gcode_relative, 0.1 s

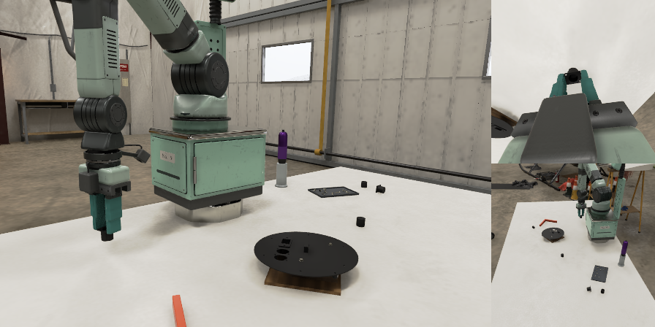R 106 -330 829, -1 0 -100, -95 -32 1, 30. Camera 806 -572 1091, -74 65 -19, 66 75 2

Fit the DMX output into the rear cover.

G91 G1 X20.6 Y5.3 Z4.6 A0.1 B-0.1 C1.1 S1.0
